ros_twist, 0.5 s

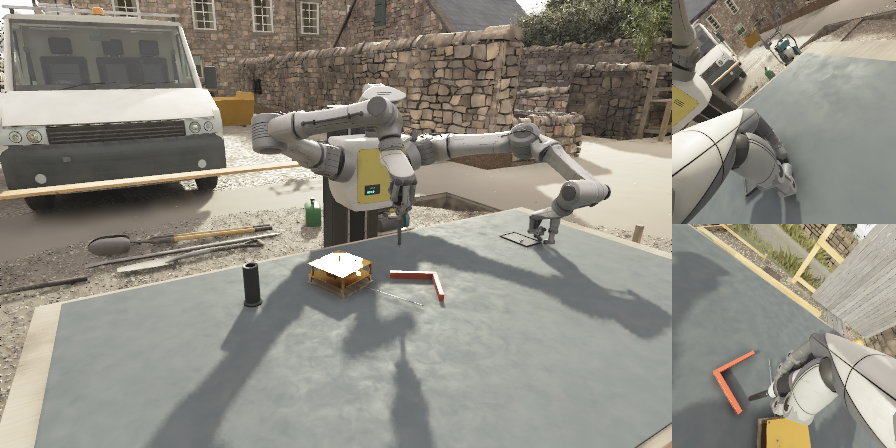R 611 -262 221, -15 -1 -99, 98 -15 -15, 20, tips 15 29 134, 26 65 136, 7 64 135, -11 45 62. L 611 350 6, 0 0 -100, 100 -10 0, 1, tips 18 -38 122, 19 -64 124, 7 -47 80, -11 -43 71. Base. Camera 1468 -893 549, -84 43 -33, 46 89 -1

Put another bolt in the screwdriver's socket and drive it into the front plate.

right_twist: {linear: {x: 0.015, y: -0.215, z: -0.007}, angular: {x: 0.01, y: 0.03, z: -0.08}}
right_gripper: {position: 0.005}
right_thumb: {thumb_x: -0.002, thumb_y: 0.000, thumb_z: 0.000}
right_index: {index_x: 0.000, index_y: 0.000, index_z: 0.000}
right_middle: {middle_x: 0.000, middle_y: 0.000, middle_z: 0.000}
right_ring: {ring_x: 0.000, ring_y: 0.000, ring_z: 0.000}
left_twist: {linear: {x: 0.000, y: -0.001, z: 0.000}, angular: {x: 0.00, y: 0.00, z: 0.00}}
left_gripper: {position: 0.001}
left_thumb: {thumb_x: 0.000, thumb_y: 0.000, thumb_z: 0.000}
left_index: {index_x: 0.000, index_y: 0.000, index_z: 0.000}
left_middle: {middle_x: 0.000, middle_y: 0.000, middle_z: 0.000}
left_ring: {ring_x: 0.000, ring_y: 0.000, ring_z: 0.000}
cmd_vel: {linear: {x: 0.000, y: 0.000}, angular: {z: 0.000}}
